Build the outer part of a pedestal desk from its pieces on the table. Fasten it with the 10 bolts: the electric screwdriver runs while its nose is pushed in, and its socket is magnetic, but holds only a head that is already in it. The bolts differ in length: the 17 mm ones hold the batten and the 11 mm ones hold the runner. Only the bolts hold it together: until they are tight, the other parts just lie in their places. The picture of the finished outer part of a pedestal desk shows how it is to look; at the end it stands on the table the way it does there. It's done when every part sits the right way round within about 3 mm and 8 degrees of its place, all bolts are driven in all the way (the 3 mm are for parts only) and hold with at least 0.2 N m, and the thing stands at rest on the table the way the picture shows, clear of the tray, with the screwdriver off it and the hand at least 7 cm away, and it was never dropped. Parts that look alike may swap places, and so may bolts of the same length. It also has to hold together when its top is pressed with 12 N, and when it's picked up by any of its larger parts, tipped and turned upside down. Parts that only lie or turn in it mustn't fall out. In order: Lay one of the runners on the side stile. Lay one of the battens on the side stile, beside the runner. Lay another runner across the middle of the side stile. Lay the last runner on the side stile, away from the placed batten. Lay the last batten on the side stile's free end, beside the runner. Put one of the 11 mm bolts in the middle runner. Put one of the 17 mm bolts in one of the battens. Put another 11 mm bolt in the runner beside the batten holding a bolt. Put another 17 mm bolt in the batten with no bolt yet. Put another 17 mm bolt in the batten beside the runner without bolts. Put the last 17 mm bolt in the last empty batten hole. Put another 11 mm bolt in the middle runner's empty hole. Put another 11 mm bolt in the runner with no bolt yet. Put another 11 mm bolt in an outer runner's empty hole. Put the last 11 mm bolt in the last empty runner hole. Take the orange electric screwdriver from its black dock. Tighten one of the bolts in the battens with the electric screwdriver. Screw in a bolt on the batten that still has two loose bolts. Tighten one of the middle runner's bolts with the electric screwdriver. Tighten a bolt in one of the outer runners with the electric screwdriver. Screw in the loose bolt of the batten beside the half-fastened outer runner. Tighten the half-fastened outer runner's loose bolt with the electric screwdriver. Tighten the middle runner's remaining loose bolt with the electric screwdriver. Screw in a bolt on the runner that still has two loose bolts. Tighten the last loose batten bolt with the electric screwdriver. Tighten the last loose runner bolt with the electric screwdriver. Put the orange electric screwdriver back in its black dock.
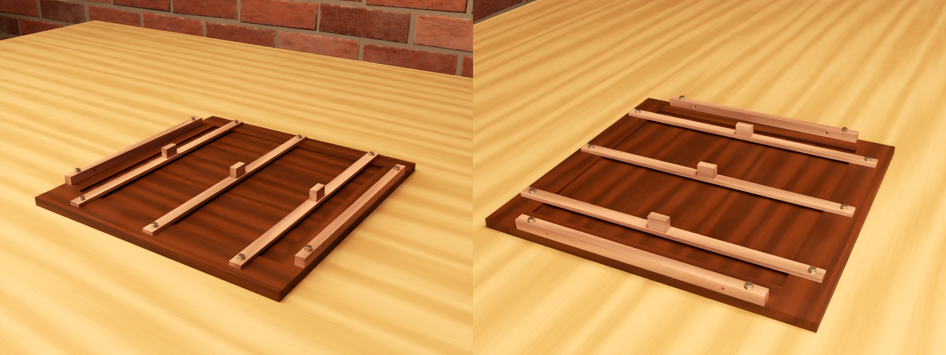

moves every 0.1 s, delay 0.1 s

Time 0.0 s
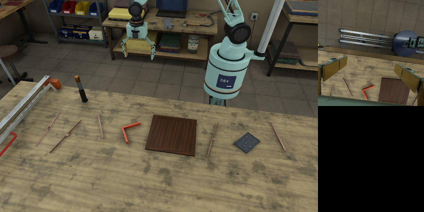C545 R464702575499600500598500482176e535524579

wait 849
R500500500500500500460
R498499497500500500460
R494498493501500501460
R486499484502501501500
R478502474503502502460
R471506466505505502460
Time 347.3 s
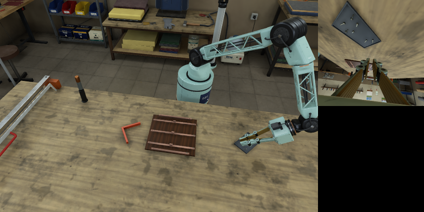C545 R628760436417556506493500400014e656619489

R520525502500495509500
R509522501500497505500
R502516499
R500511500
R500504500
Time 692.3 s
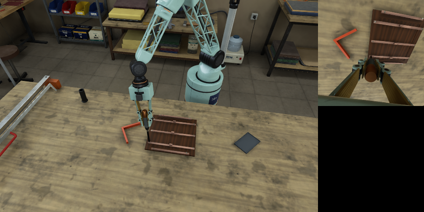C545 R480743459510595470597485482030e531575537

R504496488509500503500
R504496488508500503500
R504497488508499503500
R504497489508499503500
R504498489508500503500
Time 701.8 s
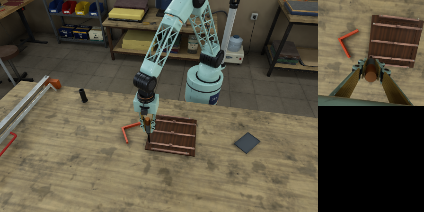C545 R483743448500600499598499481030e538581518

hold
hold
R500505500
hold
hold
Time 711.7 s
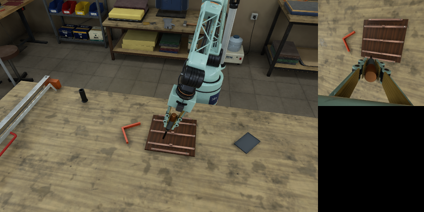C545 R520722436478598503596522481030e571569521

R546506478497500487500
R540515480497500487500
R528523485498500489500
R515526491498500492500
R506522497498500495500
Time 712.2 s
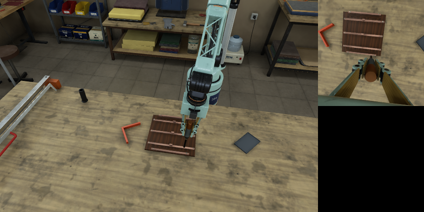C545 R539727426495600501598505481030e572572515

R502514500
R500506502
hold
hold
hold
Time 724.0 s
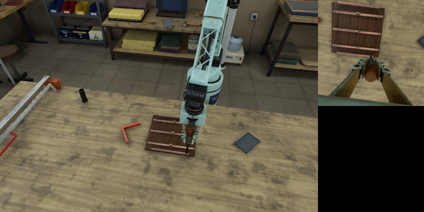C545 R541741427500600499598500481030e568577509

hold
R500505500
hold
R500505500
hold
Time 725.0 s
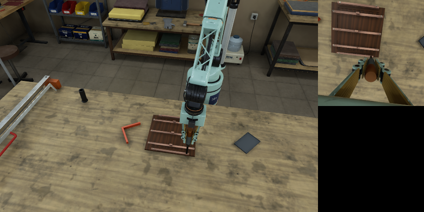C545 R541742427500600499598500481030e568577509

R500506500
hold
hold
R500505500
hold
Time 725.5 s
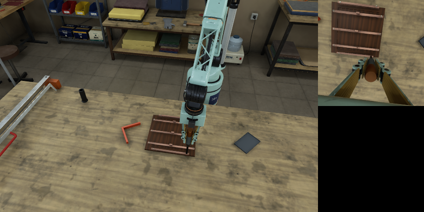C545 R541742427500600499598500482030e568577509

hold
hold
hold
hold
hold
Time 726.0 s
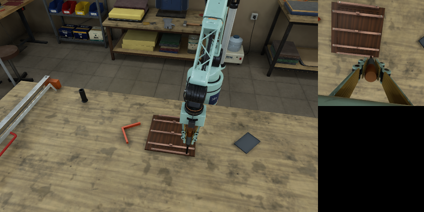C545 R541742427500600499598500481030e568577509

hold
hold
hold
hold
hold
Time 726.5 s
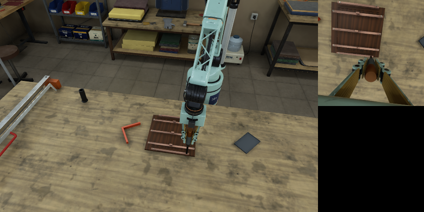C545 R541742427500600499598500481030e568577509

R500503500
R500499500
R497497501500500498500
R492499502499500495500
R487501503498500492500
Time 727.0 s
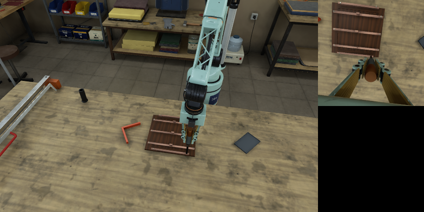C545 R540741427502600499598498481030e566577510

R485501504498501491500
R485501503499501492500
R485501503499500493500
R486502503499500493500
R485502503499500492500
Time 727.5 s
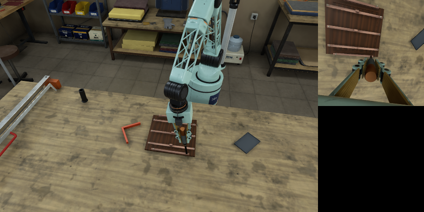C545 R533741428519598495596480481030e556579510

R486503503500500491500
R487504503500500491500
R489504502499500492500
R492504502499500494500
R494500501500500496500
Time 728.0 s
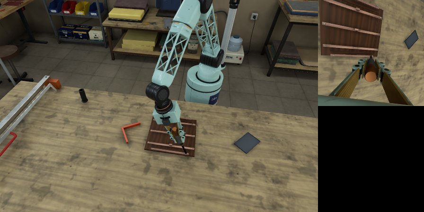C545 R526743429536593492591463482030e543585509

R496496501500500499500
R498495501
hold
hold
hold
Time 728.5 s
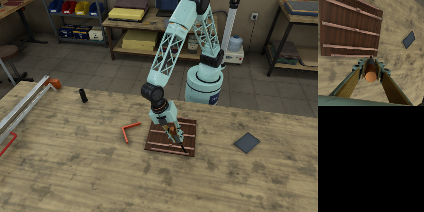C545 R525742430539592491590460482030e540586509

hold
hold
hold
hold
hold
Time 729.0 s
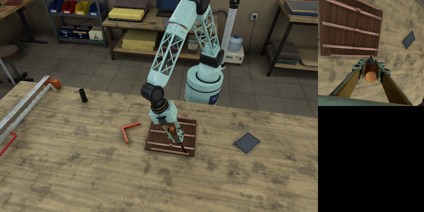C545 R525742430539592491590460482030e540586509

hold
hold
hold
hold
hold
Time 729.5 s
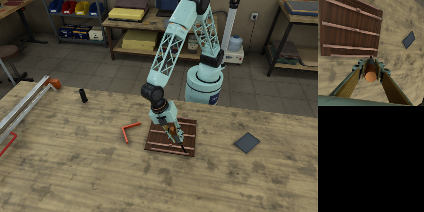C545 R525742430539592491590460482030e540586509

hold
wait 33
R500498500
R501494500
R504488500500500502500
R512482501500500508500
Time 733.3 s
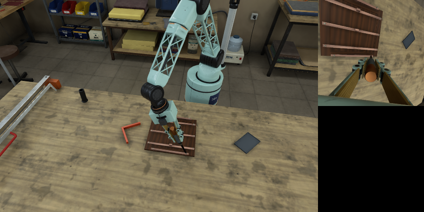C545 R525741430539592491590460482030e542584511

R522479503500500514500
R530481506500499517500
R535484509500499518500
R538488510500500518500
R539491510500501518500
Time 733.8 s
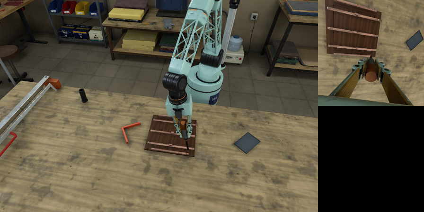C545 R539732433514599490597485482030e567570522

R538496509501500517500
R536498508501500516500
R533501508501501515500
R530504509500501513500
R526510508500501512500
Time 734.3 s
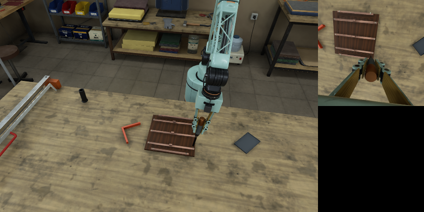C545 R558731438482598490597516481030e588564527

R521513506500501510500
R511512502500501506500
R503509500501501502500
R500504499
hold
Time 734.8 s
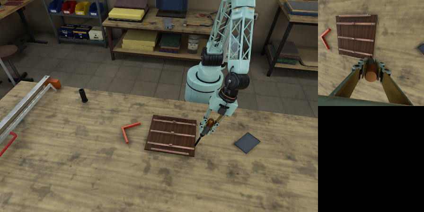C545 R565737439469595490594529479030e594566523

R500499500499500500500
hold
hold
hold
hold
hold
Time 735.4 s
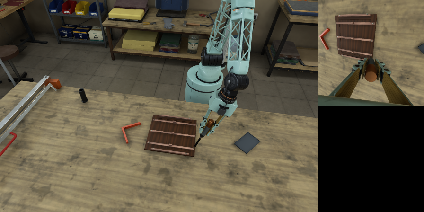C545 R565738439469595490594528479030e594566522

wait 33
R498501501
R497504502
R496506501
R497507501
R497507501
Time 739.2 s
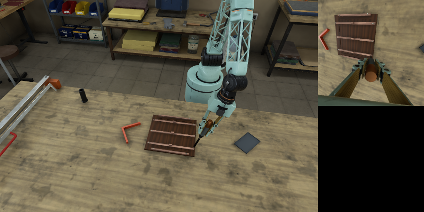C545 R564740440469595490594528479030e593567521

R498506500500500501500
R499503500
R500501500
hold
hold
hold
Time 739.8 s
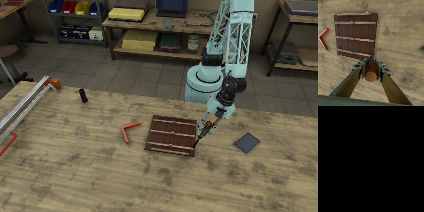C545 R563742440469594490593529479030e593568519

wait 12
R501499501
R502499501499500500500
hold
hold
hold
hold
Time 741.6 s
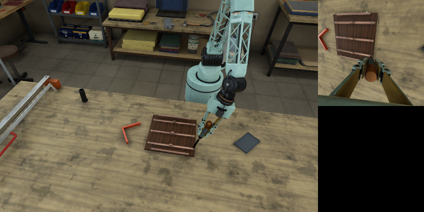C545 R563742440469594490593529479030e593568519

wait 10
R499502500
R498505500
R498505500
R499503500
R499501500
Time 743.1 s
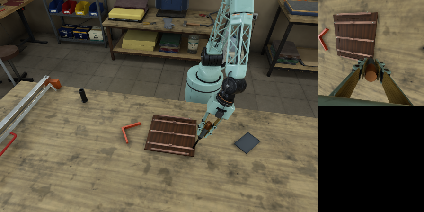C545 R563743440468594490593529479030e593569518

R500500500
hold
R500500500
hold
hold
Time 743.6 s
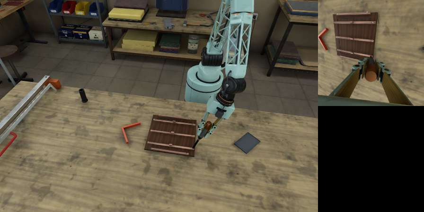C545 R563743440469594490593529479030e593568519

hold
hold
hold
R496498499501500497500
R491496498502500494500
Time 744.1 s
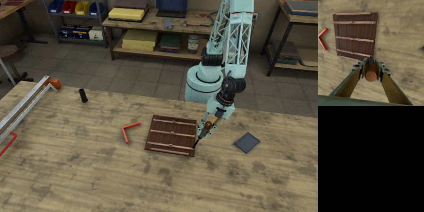C545 R563743440469594490594528479030e592568519

R487495497503500491500
R488495497502500491500
R488496497502500492500
R489497496502500493500
R488498496503500492500
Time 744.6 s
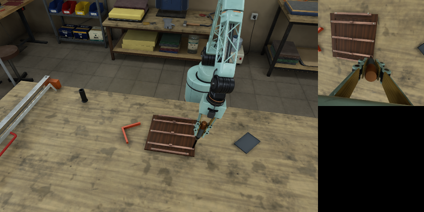C545 R557741439483598494597516480030e585569519

R488498496503500492500
R488499496502500492500
R489499496502500492500
R492500497501500495500
R497500498
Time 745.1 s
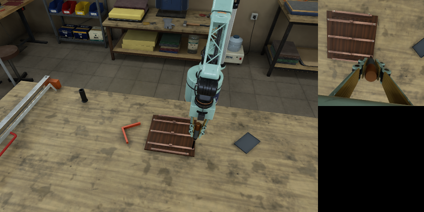C545 R551741436500600499598500481030e574572515

hold
hold
hold
hold
hold
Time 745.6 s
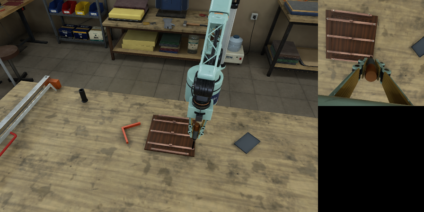C545 R551741436500600500598500481030e574572515

R500500500
hold
hold
R500501499
R500504499
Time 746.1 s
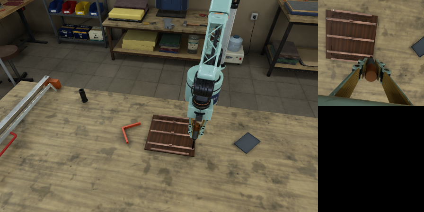C545 R551741436500600499598500481030e574572515

R500507500
R500508500
R500505500
R500504499
hold
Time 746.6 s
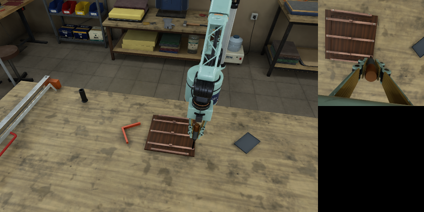C545 R551742436500600500598500481030e574573514

hold
hold
R500504500
hold
hold
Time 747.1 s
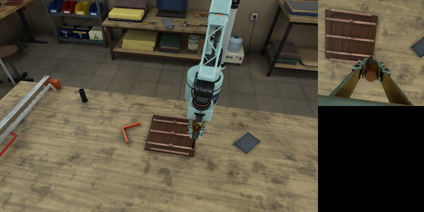C545 R551742436500600500598500481030e574573514

R500504499
hold
hold
hold
hold
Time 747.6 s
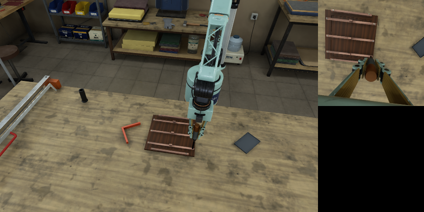C545 R551742436500600500598500481030e574573514

hold
hold
hold
hold
hold
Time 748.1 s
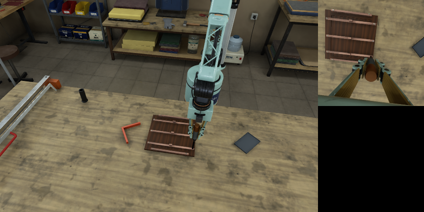C545 R551743436500600500598500481030e574573514

R500504500
hold
hold
hold
R500504499
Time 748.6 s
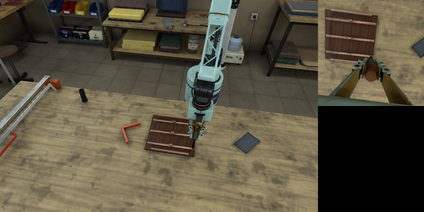C545 R551743436500600500598500481030e574573514

hold
hold
hold
R500504500
hold
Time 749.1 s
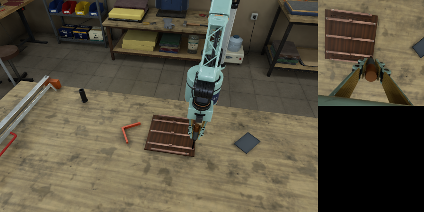C545 R551743436500600500598500481030e574573514

hold
hold
R500504499
hold
hold
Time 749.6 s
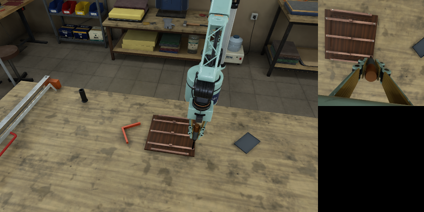C545 R551743436500600500598500481030e574573513

R500505500
hold
hold
R499504499
hold
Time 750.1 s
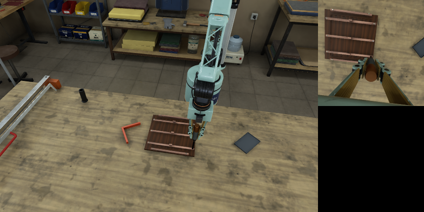C545 R551743436500600500598500481030e574573513

hold
hold
hold
hold
hold
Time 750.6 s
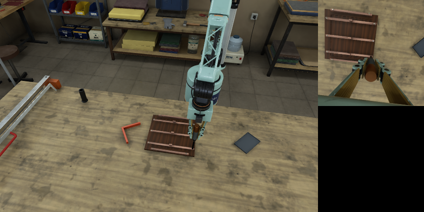C545 R551743436500600500598500481030e574573513

R500503500
R500500500
R499496500
R495497501499500497500
R490499502498500494500
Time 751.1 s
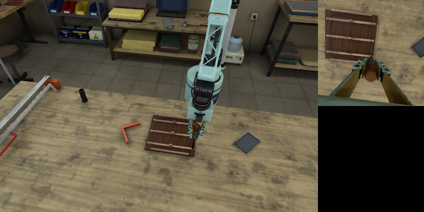C545 R551742436500600499598500481030e573573515

R487499503498500491500
R485500503498501491500
R485501503499501492500
R485501503500500492500
R486501503499500492500
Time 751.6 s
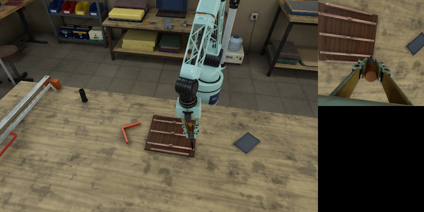C545 R543743437519598494596480481030e560575515

R486502503499500491500
R487502503499500491500
R488503502500500492500
R491503503499500493500
R493502503498500494500
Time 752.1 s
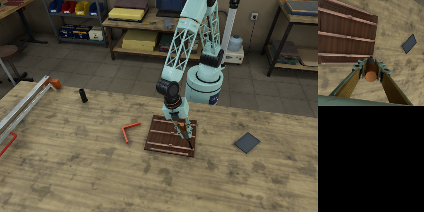C545 R537744438534594492592465482030e550579514

R495498502
R496495500500500499500
R498495500
hold
hold
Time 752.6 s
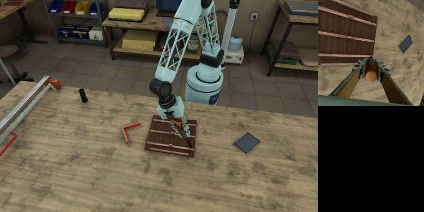C545 R535743439539591491590460482030e545580514

hold
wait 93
R500498500
R501493500
R503487500501500502500
R511480500504500508500
